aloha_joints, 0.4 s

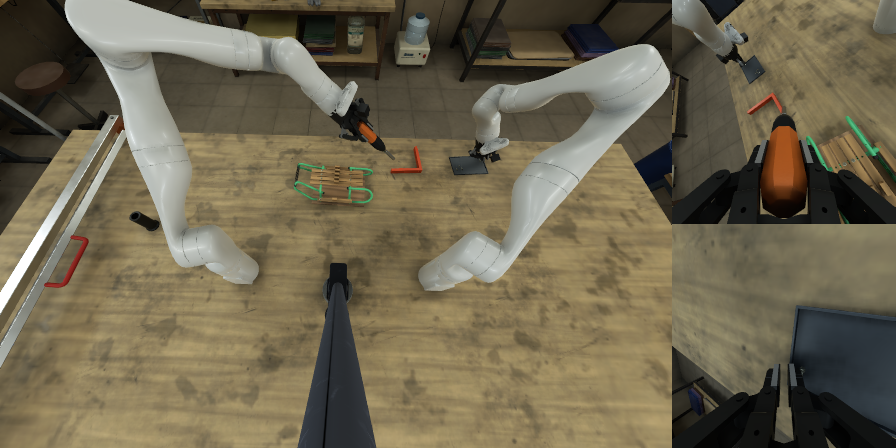R joints -35 57 -34 90 78 56 150, 585 -622 35, 8 -49 -87, -15 85 -50, 8. L joints -14 48 -70 96 19 33 75, 479 -72 252, 2 -69 -73, -84 39 -39, 33. Camera -101 2 803, 41 1 -91, 3 -100 0
[-0.248, 0.833, -1.214, 1.667, 0.323, 0.583, 1.317, 0.39, -0.619, 0.996, -0.602, 1.573, 1.358, 0.981, 2.619, 0.09]

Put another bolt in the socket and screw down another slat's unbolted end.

[-0.252, 0.834, -1.217, 1.669, 0.322, 0.581, 1.319, 0.27, -0.693, 0.953, -0.622, 1.728, 1.536, 0.827, 2.701, 0.11]
